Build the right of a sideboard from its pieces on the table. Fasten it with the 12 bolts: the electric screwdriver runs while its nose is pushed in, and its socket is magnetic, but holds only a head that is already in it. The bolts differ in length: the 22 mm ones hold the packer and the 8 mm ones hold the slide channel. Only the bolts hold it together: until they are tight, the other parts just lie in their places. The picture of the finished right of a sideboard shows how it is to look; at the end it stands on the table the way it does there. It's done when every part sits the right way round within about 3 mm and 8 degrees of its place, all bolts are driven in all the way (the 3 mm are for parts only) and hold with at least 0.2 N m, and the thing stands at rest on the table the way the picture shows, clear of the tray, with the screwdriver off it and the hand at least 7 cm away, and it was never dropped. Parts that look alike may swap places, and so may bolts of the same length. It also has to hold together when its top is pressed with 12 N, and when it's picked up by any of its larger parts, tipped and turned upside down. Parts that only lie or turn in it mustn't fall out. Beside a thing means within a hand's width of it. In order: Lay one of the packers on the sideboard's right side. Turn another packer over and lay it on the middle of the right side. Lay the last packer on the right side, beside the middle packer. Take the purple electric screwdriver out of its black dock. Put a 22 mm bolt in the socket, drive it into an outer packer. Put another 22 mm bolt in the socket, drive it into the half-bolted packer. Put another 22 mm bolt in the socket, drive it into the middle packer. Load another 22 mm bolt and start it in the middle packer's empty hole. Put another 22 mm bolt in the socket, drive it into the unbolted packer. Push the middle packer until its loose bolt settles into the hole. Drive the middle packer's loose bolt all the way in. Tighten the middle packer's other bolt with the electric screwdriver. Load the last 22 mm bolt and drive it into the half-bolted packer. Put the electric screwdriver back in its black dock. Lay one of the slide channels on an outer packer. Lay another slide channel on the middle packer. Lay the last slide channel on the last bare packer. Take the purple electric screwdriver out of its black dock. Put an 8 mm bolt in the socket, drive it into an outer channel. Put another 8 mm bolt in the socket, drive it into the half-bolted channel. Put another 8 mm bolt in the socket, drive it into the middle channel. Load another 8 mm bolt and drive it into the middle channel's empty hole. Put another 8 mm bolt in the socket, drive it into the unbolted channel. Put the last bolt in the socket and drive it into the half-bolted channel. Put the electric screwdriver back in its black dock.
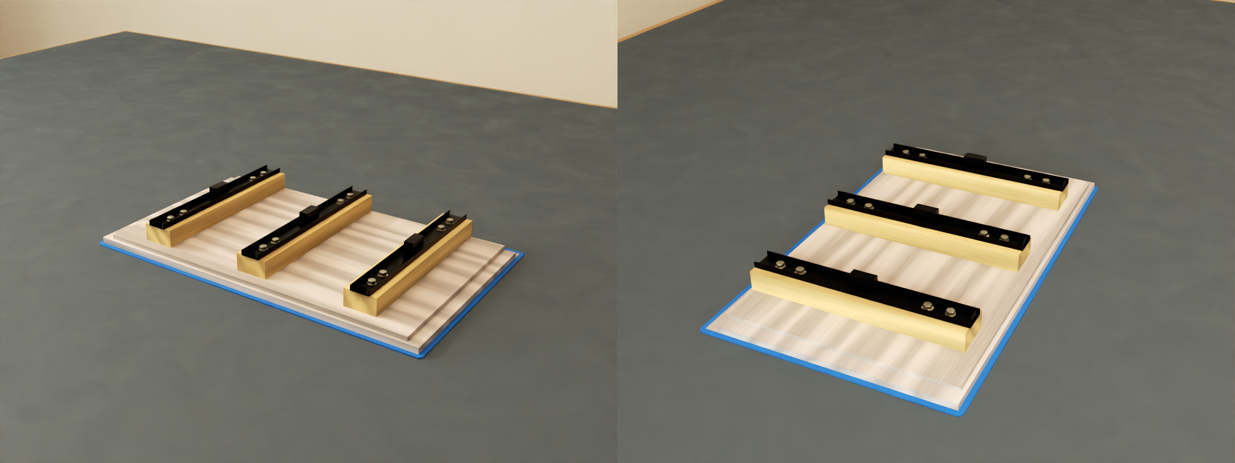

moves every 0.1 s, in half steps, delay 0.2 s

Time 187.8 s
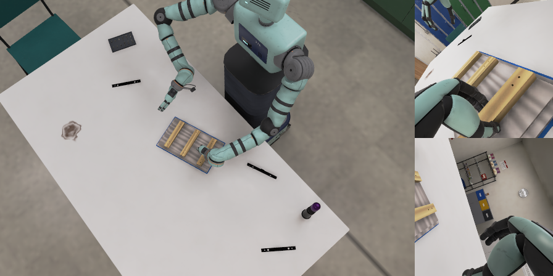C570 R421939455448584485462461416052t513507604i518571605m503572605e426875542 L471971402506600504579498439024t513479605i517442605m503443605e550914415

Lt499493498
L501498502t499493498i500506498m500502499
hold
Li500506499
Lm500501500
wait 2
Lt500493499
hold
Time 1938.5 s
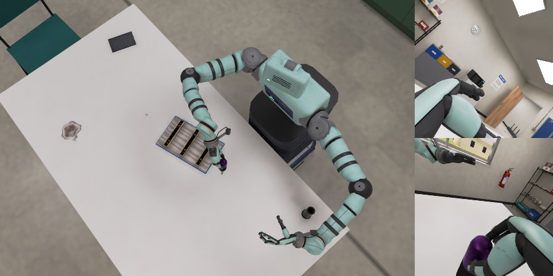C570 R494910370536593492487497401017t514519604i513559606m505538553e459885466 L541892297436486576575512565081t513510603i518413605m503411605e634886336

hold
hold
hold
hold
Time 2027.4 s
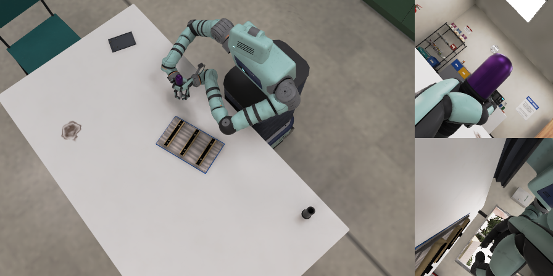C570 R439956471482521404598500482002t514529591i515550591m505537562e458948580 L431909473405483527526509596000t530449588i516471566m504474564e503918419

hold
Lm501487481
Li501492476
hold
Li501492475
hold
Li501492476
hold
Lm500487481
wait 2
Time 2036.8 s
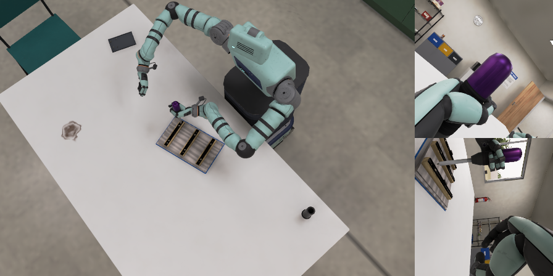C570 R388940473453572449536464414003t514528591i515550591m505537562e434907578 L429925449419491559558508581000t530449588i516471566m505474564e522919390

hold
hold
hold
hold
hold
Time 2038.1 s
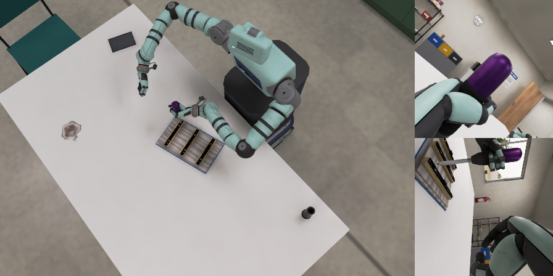C570 R388940473453572449536464414003t514528591i515550591m505537562e434907578 L429925449420491559558508581000t530449588i516471566m505474564e522919390

hold
hold
hold
hold
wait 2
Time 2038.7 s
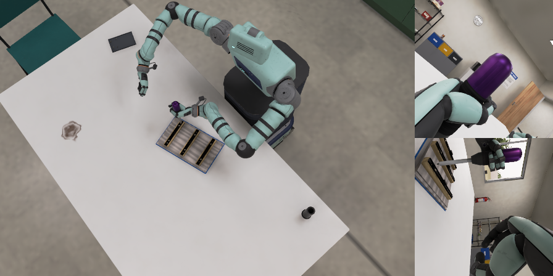C570 R388940473453572449536464414003t514528591i515550591m505537562e434907578 L429925449419491559558508581000t530449588i516471566m504474564e522919390

hold
hold
hold
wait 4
Li500492476
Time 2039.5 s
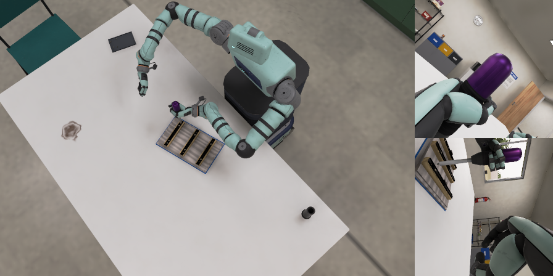C570 R388940473453572449536464414003t514528591i515550591m505537562e434907578 L429925449419491559558508581000t530449588i516471566m504474564e522919390

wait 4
Li501492476
hold
hold
L503496501
L501502502
L501506502e498500505
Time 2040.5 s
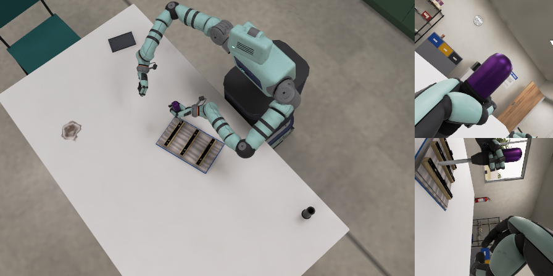C570 R388940473453572449536464414003t514528591i515550591m505537562e434907578 L429925449419491559558509581000t529449588i516471566m504474564e522919390

L502506503
L501504502
L501504502m501487482
L501502502
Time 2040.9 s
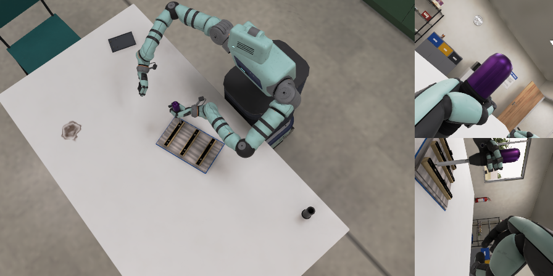C570 R388940473453572449536464414003t514528591i515550591m505537562e434907578 L429927449420491559558509581000t529449588i516471566m504474564e522919391

L504504502
L505504504
L504502502
L502502499
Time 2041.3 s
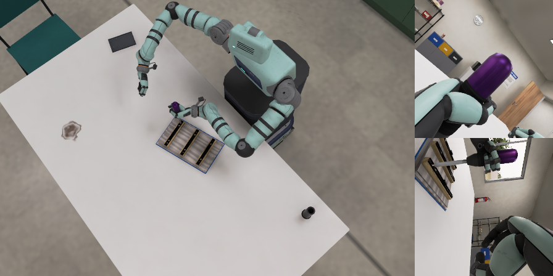C570 R388940473453572449536464414003t514528591i515550591m505537562e434907578 L428929450420491559558509581000t530449588i516471566m505474564e522921392

Li501492476
hold
L503496501m500487482
hold
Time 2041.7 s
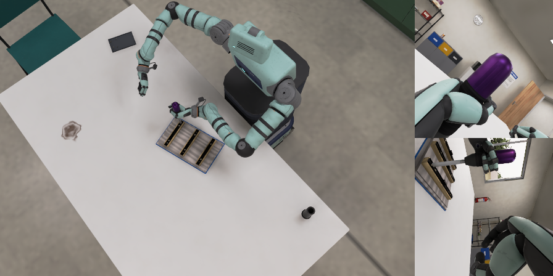C570 R388940473453572449536464414003t514528591i515550591m505537562e434907578 L428930450420491559558509581000t530449588i516471566m505474564e522921392

hold
hold
hold
hold
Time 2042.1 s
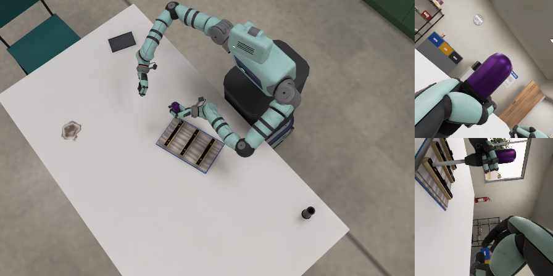C570 R388940473453572449536464414003t514528591i515550591m505537562e434907578 L428930450419491559558509581000t530449588i516471566m505474564e522921392

hold
hold
hold
hold
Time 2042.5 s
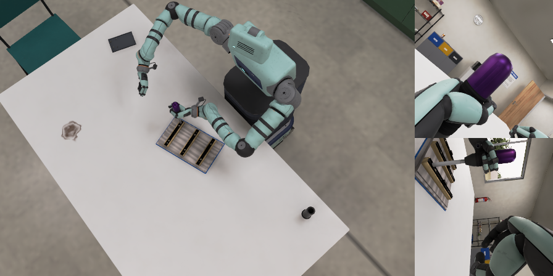C570 R388940473453572449536464414003t514528591i515550591m505537562e434907578 L428930450419491559558509581000t530449588i516471566m505474564e522921392

hold
hold
hold
hold
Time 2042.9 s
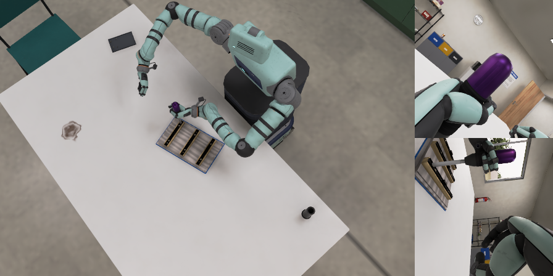C570 R388940473453572449536464414003t514528591i515550591m505537562e434907578 L428930450419491559558509581000t530449588i516471566m505474564e522921392

hold
hold
hold
hold
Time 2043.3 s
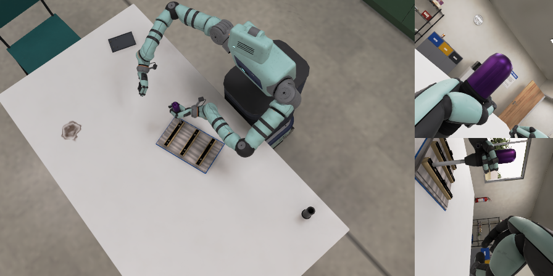C570 R388940473453572449536464414003t514528591i515550591m505537562e434907578 L428930450419491559558509581000t530449588i516471566m505474564e522921392

hold
hold
hold
hold
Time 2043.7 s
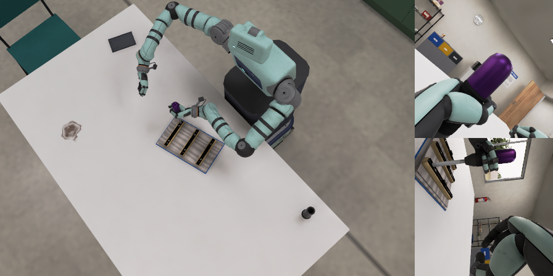C570 R388940473453572449536464414003t514528591i515550591m505537562e434907578 L428930450419491559558509581000t530449588i516471566m505474564e522921392

hold
hold
hold
hold
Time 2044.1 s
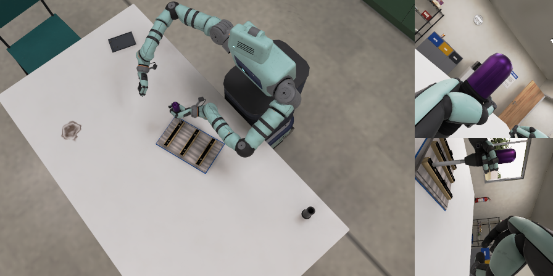C570 R388940473453572449536464414003t514528591i515550591m505537562e434907578 L428930450419491559558509581000t530449588i516471566m505474564e522921392

hold
hold
hold
hold
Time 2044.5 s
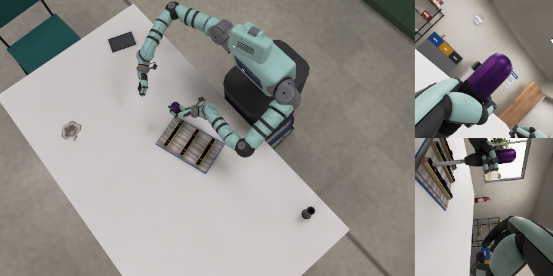C570 R388940473453572449536464414003t514528591i515550591m505537562e434907578 L428930450419491559558509581000t530449588i516471566m505474564e522921392

hold
hold
hold
hold
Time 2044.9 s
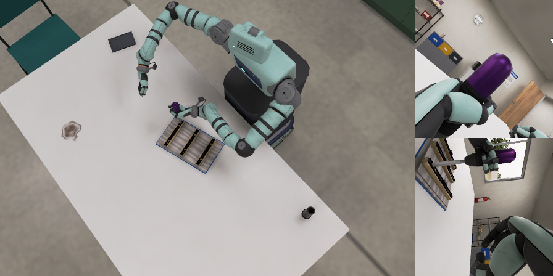C570 R388940473453572449536464414003t514528591i515550591m505537562e434907578 L428930450420491559558509581000t530449588i516471566m505474564e522921392

hold
hold
hold
hold
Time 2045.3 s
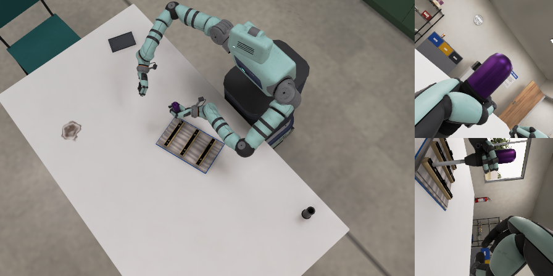C570 R388940473453572449536464414003t514528591i515550591m505537562e434907578 L428930450419491559558509581000t530449588i516471566m505474564e522921392

hold
hold
hold
hold
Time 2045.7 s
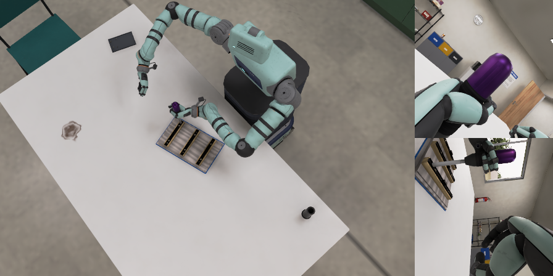C570 R388940473453572449536464414003t514528591i515550591m505537562e434907578 L428930450419491559558509581000t530449588i516471566m505474564e522921392

hold
hold
hold
hold
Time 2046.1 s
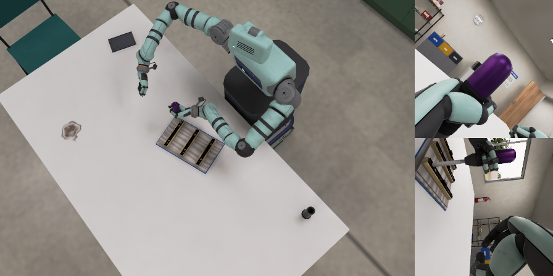C570 R388940473453572449536464414003t514528591i515550591m505537562e434907578 L428930450419491559558509581000t530449588i516471566m505474564e522921392

hold
hold
hold
hold
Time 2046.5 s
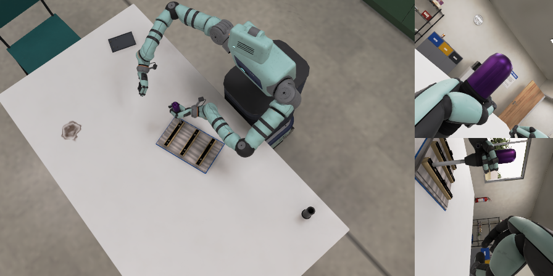C570 R388940473453572449536464414003t514528591i515550591m505537562e434907578 L428930450419491559558509581000t530449588i516471566m505474564e522921392

hold
hold
hold
hold
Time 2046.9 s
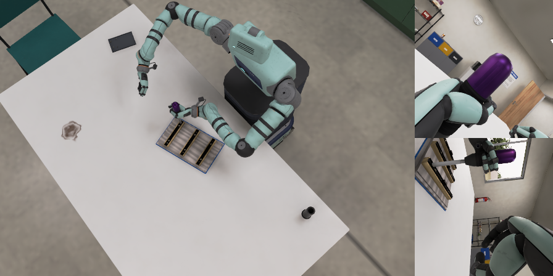C570 R388940473453572449536464414003t514528591i515550591m505537562e434907578 L428930450419491559558509581000t530449588i516471566m505474564e522921392

hold
hold
hold
hold
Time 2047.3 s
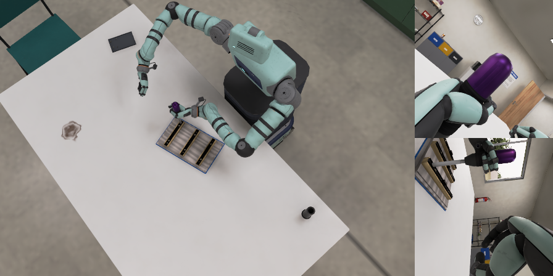C570 R388940473453572449536464414003t514528591i515550591m505537562e434907578 L428930450419491559558509581000t530449588i516471566m505474564e522921392

hold
hold
hold
hold
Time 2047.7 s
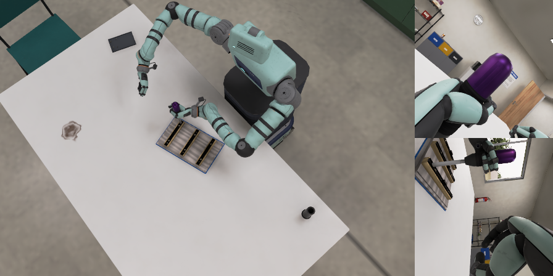C570 R388940473453572449536464414003t514528591i515550591m505537562e434907578 L428930450419491559558509581000t530449588i516471566m505474564e522921392

hold
hold
hold
hold
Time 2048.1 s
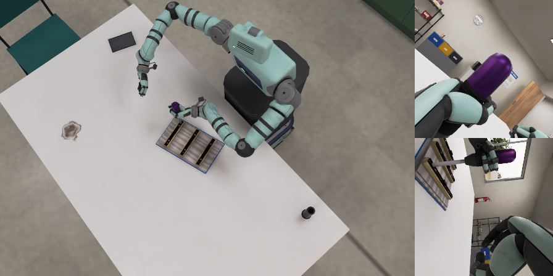C570 R388940473453572449536464414003t514528591i515550591m505537562e434907578 L428930450419491559558509581000t530449588i516471566m505474564e522921392

hold
L504498500
L503502498
L503504498
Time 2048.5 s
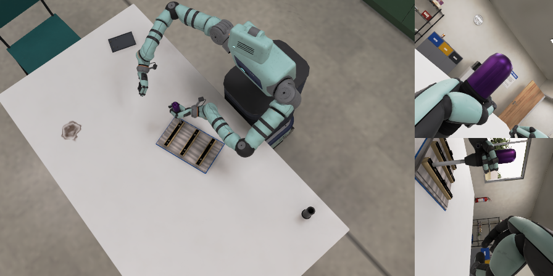C570 R388940473453572449536464414003t514528591i515550591m505537562e434907578 L428930450420491559558509581000t530449588i516471566m505474564e522921392

hold
L502504499501500502500
L502504499
hold
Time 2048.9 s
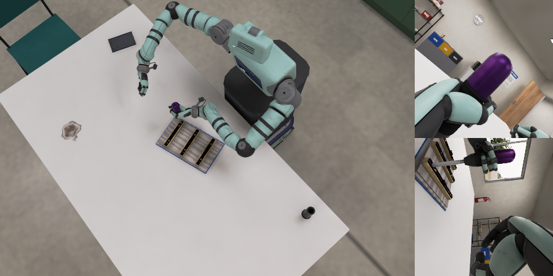C570 R388940473453572449536464414003t514528591i515550591m505537562e434907578 L428930450420491559558509581000t530449588i516471566m505474564e522922392

L504504500
hold
hold
L502502499
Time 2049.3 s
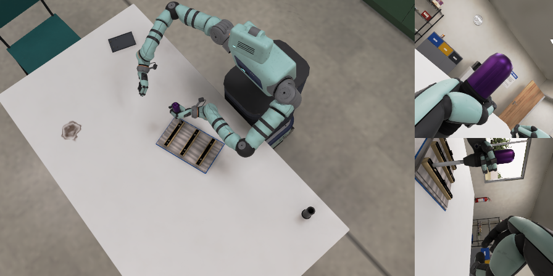C570 R388940473453572449536464414003t514528591i515550591m505537562e434907578 L428931450420492559558509581000t530449588i516471566m505474564e522922392

hold
L503504501
hold
hold
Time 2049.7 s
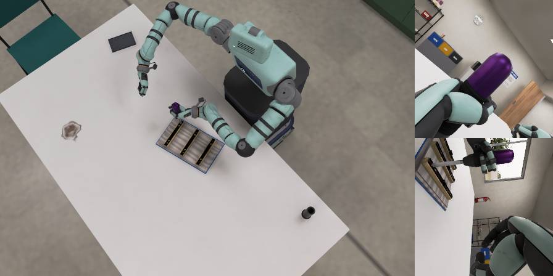C570 R388940473453572449536464414003t514528591i515550591m505537562e434907578 L428931450420491559558509581000t530449588i516471566m505474564e522922392

L503504498
hold
hold
L503504501
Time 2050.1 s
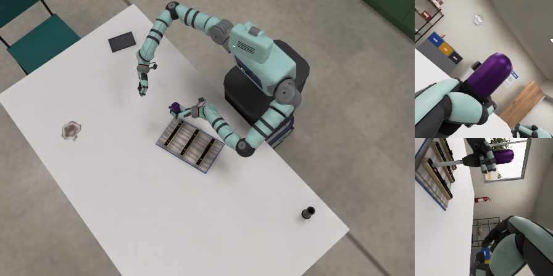C570 R388940473453572449536464414003t514528591i515550591m505537562e434907578 L428931450419492559558509581000t530449588i516471566m505474564e522922392

hold
hold
hold
L503504498
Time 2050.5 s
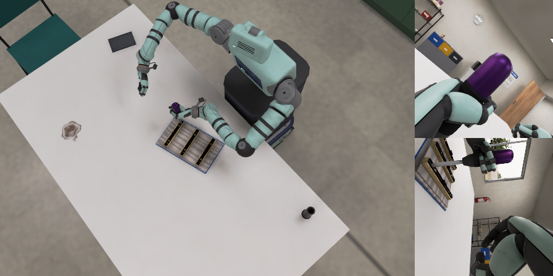C570 R388940473453572449536464414003t514528591i515550591m505537562e434907578 L428931450419492559558509581000t530449588i516471566m505474564e522922392

hold
hold
Lm500487481
L503504501
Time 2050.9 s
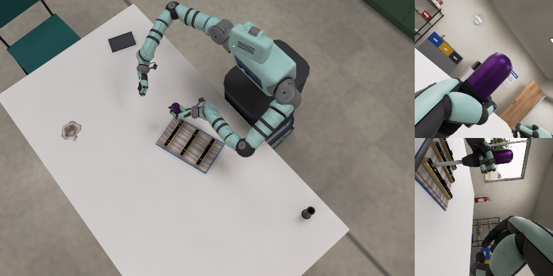C570 R388940473453572449536464414003t514528591i515550591m505537562e434907578 L428932450419492559558509581000t530449588i516471566m505474564e522922392

hold
hold
hold
L503504498
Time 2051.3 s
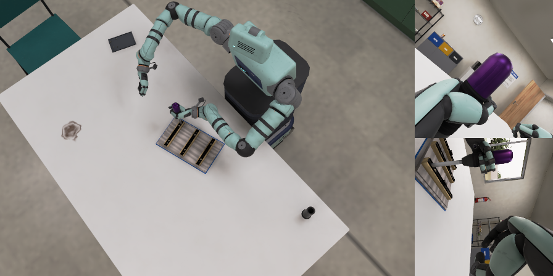C570 R388940473453572449536464414003t514528591i515550591m505537562e434907578 L428932450419492559558509581000t530449588i516471566m505474563e522923393

hold
L503504501
L503504501502502503500
hold
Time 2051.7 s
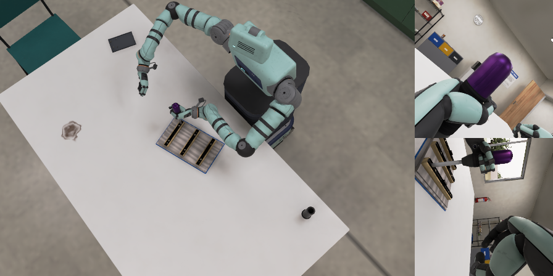C570 R388940473453572449536464414003t514528591i515550591m505537562e434907578 L428932450419492558558509581000t530449588i516471566m505474563e522923393

hold
Lm500487482
hold
hold
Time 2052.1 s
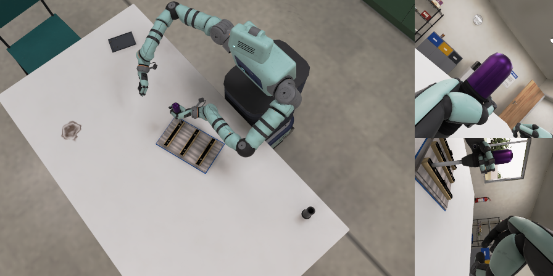C570 R388940473453572449536464414003t514528591i515550591m505537562e434907577 L428932450420492559558509581000t530449588i516471566m505474563e522923392

hold
Le585680560
hold
hold
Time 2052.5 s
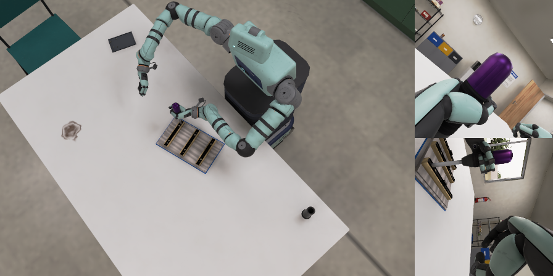C570 R388940473453572449536464414003t514528591i515550591m505537562e434907577 L428932451420492560559509580000t530449588i516471566m504474563e528936396

hold
hold
hold
L503504498
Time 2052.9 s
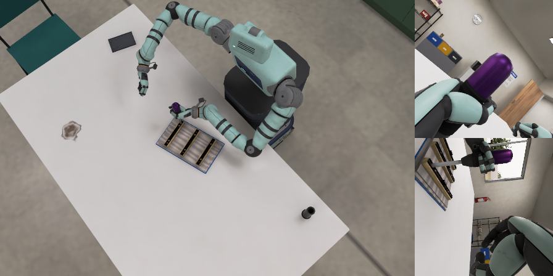C570 R388940473453572449536464414003t514528591i515550591m505537562e434907578 L428932450420492559559509580000t530449588i516471566m505474563e532944399

hold
hold
Li500492476
hold
